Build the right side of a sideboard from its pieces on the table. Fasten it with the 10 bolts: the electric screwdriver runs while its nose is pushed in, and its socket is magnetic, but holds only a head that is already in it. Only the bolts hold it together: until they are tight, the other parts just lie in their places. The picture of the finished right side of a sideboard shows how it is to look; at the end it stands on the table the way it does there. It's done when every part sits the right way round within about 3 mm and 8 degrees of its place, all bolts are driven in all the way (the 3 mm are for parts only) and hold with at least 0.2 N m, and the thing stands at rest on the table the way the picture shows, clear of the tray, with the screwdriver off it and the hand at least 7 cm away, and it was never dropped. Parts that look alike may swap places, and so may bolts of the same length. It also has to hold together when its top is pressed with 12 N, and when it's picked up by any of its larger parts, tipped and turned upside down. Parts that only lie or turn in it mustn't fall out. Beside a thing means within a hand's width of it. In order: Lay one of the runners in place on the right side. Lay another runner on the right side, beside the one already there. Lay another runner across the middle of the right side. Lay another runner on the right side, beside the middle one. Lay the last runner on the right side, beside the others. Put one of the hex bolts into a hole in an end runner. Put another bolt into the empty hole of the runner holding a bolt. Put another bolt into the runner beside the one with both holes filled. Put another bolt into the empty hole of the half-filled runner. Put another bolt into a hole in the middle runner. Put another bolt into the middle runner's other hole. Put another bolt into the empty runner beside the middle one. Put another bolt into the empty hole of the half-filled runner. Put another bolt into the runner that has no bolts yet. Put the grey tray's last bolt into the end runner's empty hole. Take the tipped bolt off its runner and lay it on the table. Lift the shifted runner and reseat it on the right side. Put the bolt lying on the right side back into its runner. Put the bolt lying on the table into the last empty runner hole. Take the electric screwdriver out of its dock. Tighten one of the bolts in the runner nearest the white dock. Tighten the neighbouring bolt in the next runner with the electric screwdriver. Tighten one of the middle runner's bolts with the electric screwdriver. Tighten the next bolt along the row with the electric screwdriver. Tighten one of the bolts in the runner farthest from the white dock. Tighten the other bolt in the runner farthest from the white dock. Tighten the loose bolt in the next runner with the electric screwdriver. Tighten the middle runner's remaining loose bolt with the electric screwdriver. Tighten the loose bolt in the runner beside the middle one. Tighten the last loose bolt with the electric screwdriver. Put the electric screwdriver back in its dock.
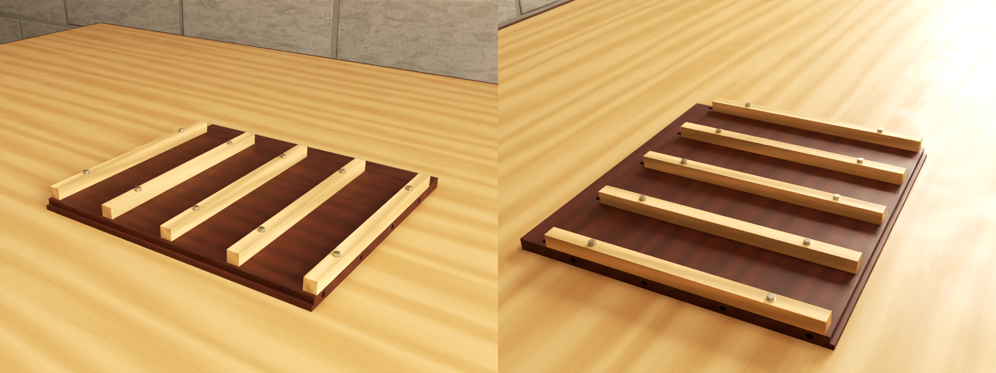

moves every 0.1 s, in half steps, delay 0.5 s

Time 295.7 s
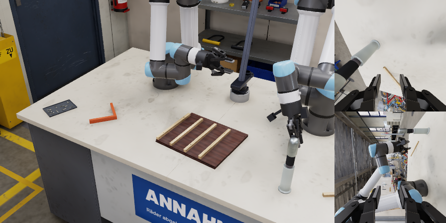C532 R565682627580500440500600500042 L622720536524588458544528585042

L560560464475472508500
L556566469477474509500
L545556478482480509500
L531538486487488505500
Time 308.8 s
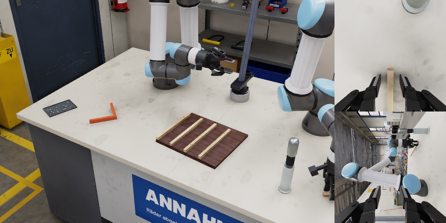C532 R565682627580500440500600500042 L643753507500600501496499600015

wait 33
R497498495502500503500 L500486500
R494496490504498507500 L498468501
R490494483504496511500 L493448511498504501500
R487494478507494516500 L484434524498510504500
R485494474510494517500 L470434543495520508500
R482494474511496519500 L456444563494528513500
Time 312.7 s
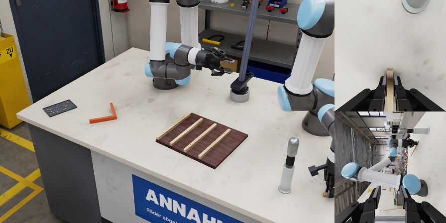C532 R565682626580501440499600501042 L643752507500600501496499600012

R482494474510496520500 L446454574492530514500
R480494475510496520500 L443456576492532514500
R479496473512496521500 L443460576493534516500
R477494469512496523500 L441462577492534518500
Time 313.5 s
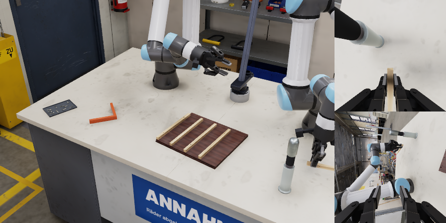C532 R558680615582527449475596511042 L628729528485599493527511596012

R464498456518492534500 L436466576493532520500
R466498455518492534500 L436468576492532521500
R467500452516490535500 L436468576492532521500
R468500449515490533500 L436466576492532521500
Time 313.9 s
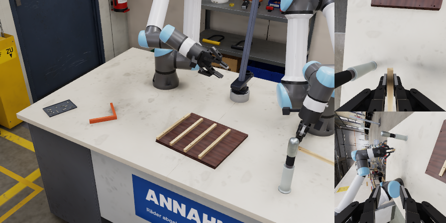C532 R552679606578547458457588518042 L614722546470595492548522585012

R467504452515490533500 L436466573492532521500
R469506456514492531500 L438468567490530522500
R474506464513494525500 L441470565490530522500
R483506475509496518500 L443470564490530522500
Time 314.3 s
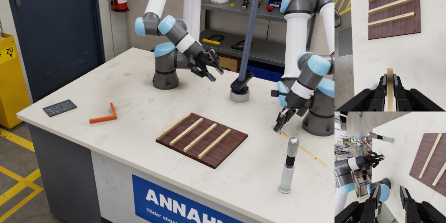C532 R545679597566569471435572524042 L600714562455589494562536570012

R492504486503498510500 L442472563488530523500
L443474560487530522500
R500500500 L445474556487530522500
R500500500500500500500 L449474551488530523500
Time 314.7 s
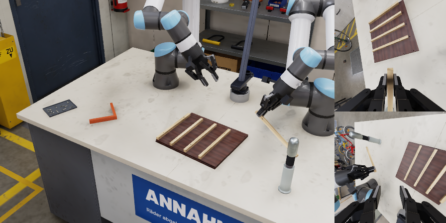C532 R538680587551584483420554526042 L587708578442581499569550551012

R500500500 L451476547488530523500
L454478544487528522500
L454482539486528523500
L453484535486530523500
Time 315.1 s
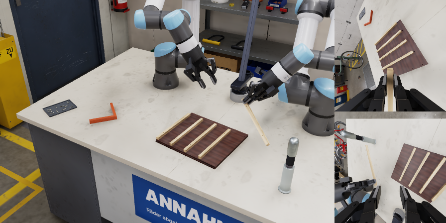C532 R537680585548587485417550526042 L575702591431572505570565530012

L456484528486528523500
L458484523487526522500
L466488518490522518500
L476492510493516511500
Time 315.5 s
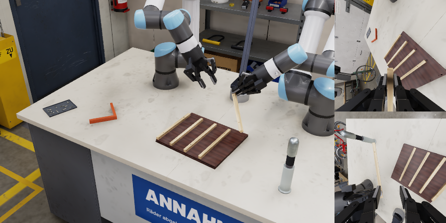C532 R537680585548587485417550526042 L565697600422561514563577508012

L487496505495508508500
L496500500
hold
hold
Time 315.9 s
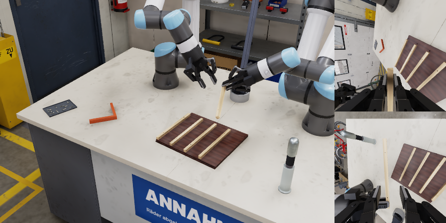C532 R537680585548587485417550526042 L556694606418552524551585489012

hold
hold
hold
hold
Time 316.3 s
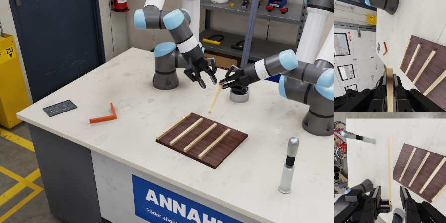C532 R537680585548587485417550526042 L554693606417550526548587485012

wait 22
R502504499
R508516498
R516530495
R523542491
R523542491500498500500
R518536494
R512524497500500500500
R506514499
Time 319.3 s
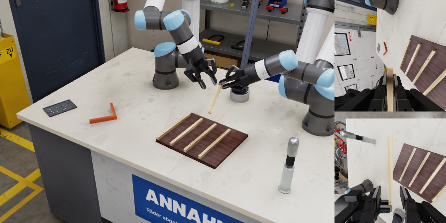C532 R539683585548587485417550526042 L554693606417550526548587485012

R502508499
hold
hold
R500500500500500500460
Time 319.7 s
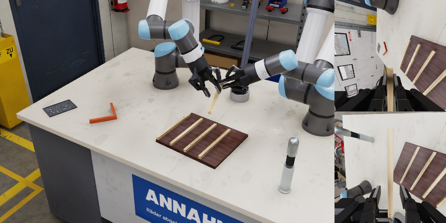C532 R543691583548587486417550525042 L554693606417550526548587485012

R500500500500500500460
R500500500500500500469
hold
hold
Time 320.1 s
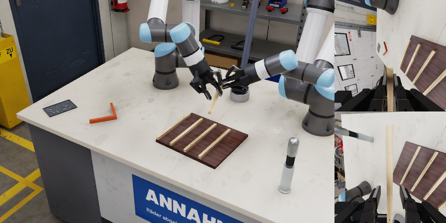C532 R543692583548587486417550525042 L554693606417550526548587485012

hold
hold
hold
hold
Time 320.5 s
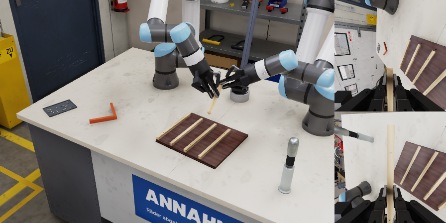C532 R544692583548587486417550526012 L554693606417550526548587485012

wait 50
L500500500500500500530
hold
hold
hold
L503498498
L514492496
L525484492
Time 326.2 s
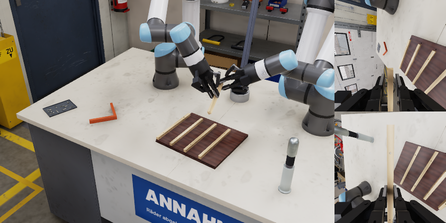C532 R543692583548587486417550526012 L554693606417550526548587485043

L538476489
R502502499501502502500 L546468491500500496500
R507512496503504505500 L550462503497500488500
R515526491506508510500 L552456518493500481500
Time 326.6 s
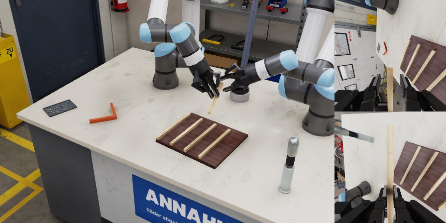C532 R544692583548587486417550525012 L556693606417550526548587485042

R526546485507512516500 L555448535490500471500
R533564481509516523500 L559444544490502464500
R532574479511520526500 L561442548489502462500
R530580480511520526500 L560442546489500462500
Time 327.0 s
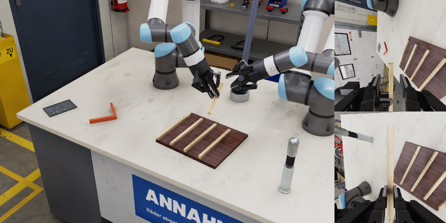C532 R544694583546588486417548527012 L565686605419552525550585485042

R532584479513520525500 L559442544490500464500
R530586480513520525500 L552448537491502468500
R531588482510518524500 L540462528493502476500
R529588483509516523500 L525478518497502483500
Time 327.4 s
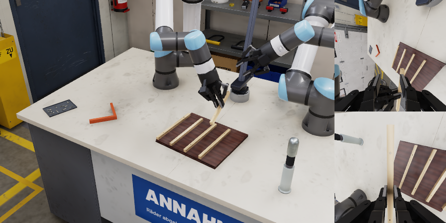C532 R550706579531594489414533540012 L577675613432570521567571479042

R526586485509514518500 L510490508
R521576488506510515500 L501498502500500496500
R512562493502506508500
R505548497500502504500
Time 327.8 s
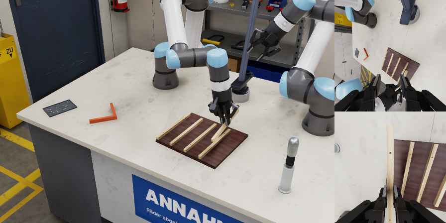C532 R557725575512599495417512555012 L589664622449584516581554475042

R502532499
R501516502
R500508500
R500502500
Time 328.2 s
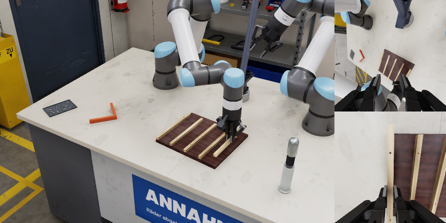C532 R561742572501600500421500561012 L590663623452587515583550474042

hold
hold
hold
hold
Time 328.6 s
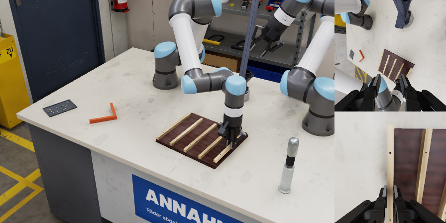C532 R561746572500600500421500561012 L590663623452587515583550474042

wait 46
R500502500
R499504498
R499508498
R502510499
R502512499
R499510498
R499508498
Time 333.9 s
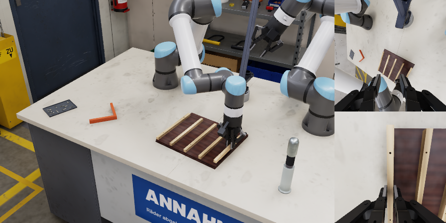C532 R561747572500600500421500561012 L590663623452587515583550474042

R500508500
R500508500
R500506500
R500508500
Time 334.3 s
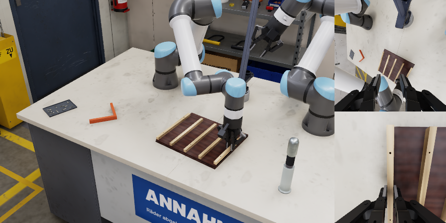C532 R561749571500600500421500561012 L590663623452587515583550474042

hold
hold
hold
hold
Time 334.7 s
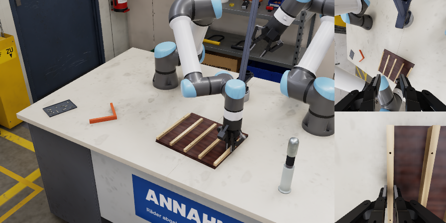C532 R561750571500600500421500561012 L590663623452587515583550474042

hold
hold
hold
hold
hold
hold
hold
hold
hold
hold
hold
hold
hold
hold
hold
hold
hold
hold
hold
hold
hold
hold
hold
hold
hold
hold
hold
hold
hold
hold
hold
hold
hold
hold
hold
hold
hold
hold
hold
hold
hold
hold
hold
hold
hold
hold
hold
hold
hold
R498510501
hold
hold
hold
hold
hold
hold
hold
hold
hold
hold
hold
hold
hold
hold
hold
hold
hold
hold
hold
hold
hold
hold
hold
hold
hold
hold
hold
hold
hold
hold
hold
hold
hold
hold
hold
hold
hold
hold
hold
hold
hold
hold
hold
hold
hold
hold
hold
hold
hold
hold
hold
hold
hold
hold
hold
hold
hold
hold
R498512501
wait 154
R498512501500500500530
hold
R498508501
hold
R498498501
R500488500
R500472500
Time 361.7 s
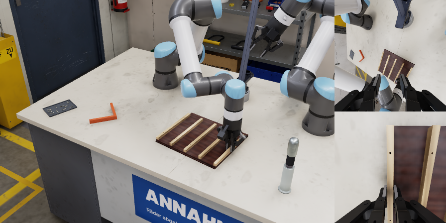C532 R561751571500600500421500562035 L590663623452587515583550474042

R497454502500502500500
R485446506499508498471
R462456518499518498500
R439470530499526498500
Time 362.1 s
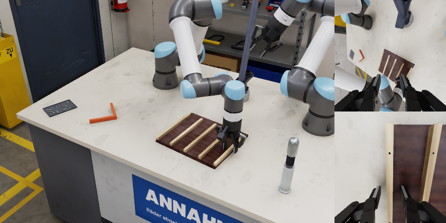C532 R561751572500600500421500562042 L590663623452587515583550474042

R424482536498532497500
R418486537500536496500
R417490540500536496500
R414494544498538497500
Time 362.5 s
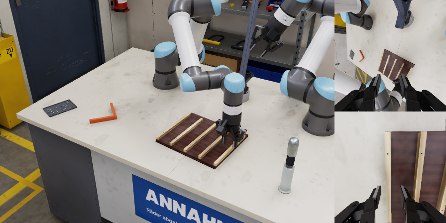C532 R558741573501600499424501565015 L590663623452587515583550474042

R414496544498538497500
R413494542498538497500
R415492541498536497500
R415492541498536497500
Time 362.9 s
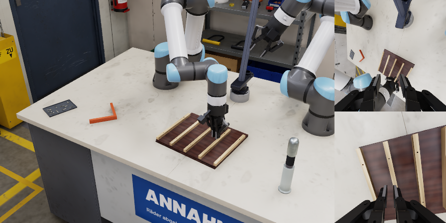C532 R542737581503600498443504582013 L590663623452587515583550474042

R414496539498538497500
R412498541501538497500
R414500539501536497500
R414500539498536497500
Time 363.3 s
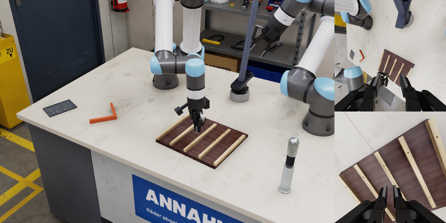C532 R523736590505600494469508595013 L590663623452587515583550474042

R413500542498536497500
R413500542499536498500
R413502542499538498500
R412502540498538497500
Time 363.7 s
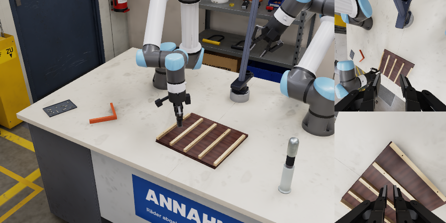C532 R504735599507599491497510599013 L590663623452587515583550474042

R415502541498538497500
R415504541499538498500
R415504541499536498500
R412502540498536497500
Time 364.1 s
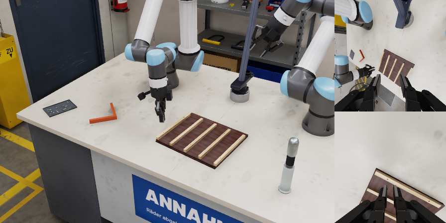C532 R485735608507599487524511596013 L590663623452587515583550474042

R413500542498538497500
R412500540501538497500
R411500539501538497500
R413502538498538497500
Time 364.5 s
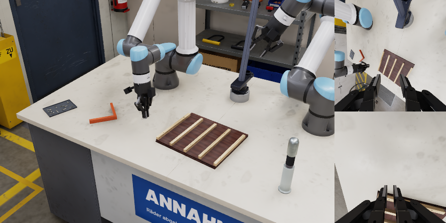C532 R466736618506598483551512585013 L590663623452587515583550474042

R414502539498536497500
R412504541499536498500
R412506543499538498500
R413506542498538497500
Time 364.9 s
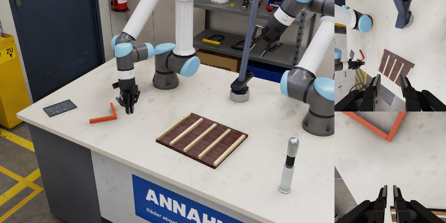C532 R447736627504598480574511567013 L590663623452587515583550474042

R413504542498538497500
R415504541499536498500
R413506542499536498500
R417508540498538497500
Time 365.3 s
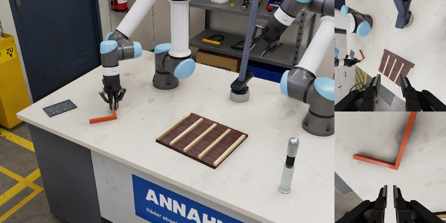C532 R428736636501597478590509544013 L590663623452587515583550474042

R415508541498538497500
R415508541498536497500
R412512540498536497500
R412516541498538497500
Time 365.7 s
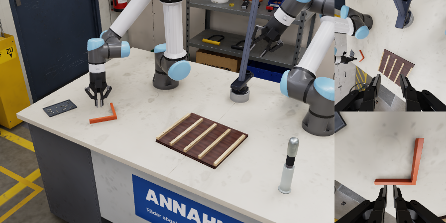C532 R409738645497597476598507516013 L590663623452587515583550474042

R417516540499536498500
R423514539499534498500
R441510530499526498500
R460508519500518500500
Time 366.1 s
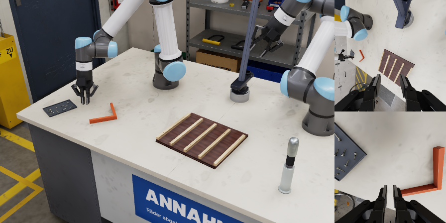C532 R390739654494597475599503488013 L590663623452587515583550474042

R482504509
hold
hold
hold
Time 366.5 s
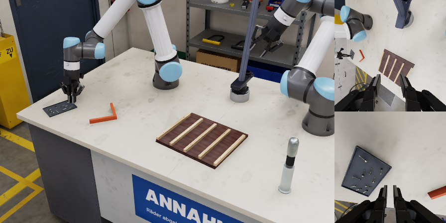C532 R373743663491597476593500462013 L590663623452587515583550474042

hold
hold
hold
hold
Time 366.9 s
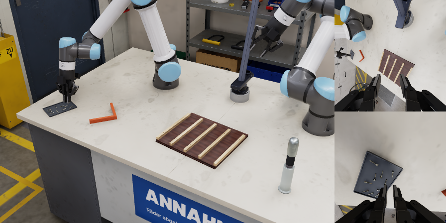C532 R369743665489597477591500458013 L590663623452587515583550474042

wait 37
R500500500498502501500
R501502502494502501500
R503508505490504503500
R507516508485506509500
R510520508478508513500
R512522512473508514500
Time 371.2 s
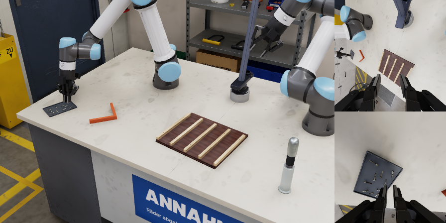C532 R369743665489597476590500457013 L590663623452587515583550474042

R511520510475508513500
R509518507482506509500
R505516504490504506500
R500514504493502504500
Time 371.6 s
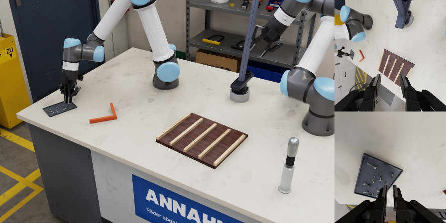C532 R370746666482592466588500453013 L590663623452587515583550474042

R501512502
R501508502500500500500
R500506500
hold
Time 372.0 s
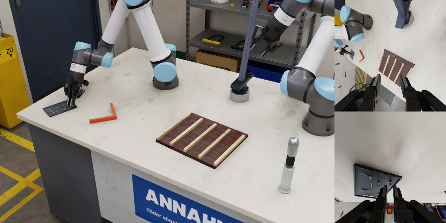C532 R372750668474586455586500449013 L590663623452587515583550474042

R500502500500500500487
hold
hold
R501498502
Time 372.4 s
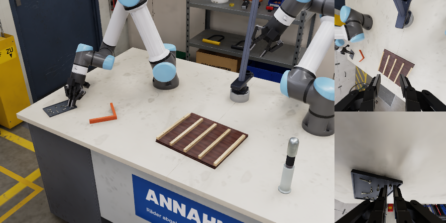C532 R372752668473585454586500449013 L590663623452587515583550474042

hold
R499504498
hold
hold
hold
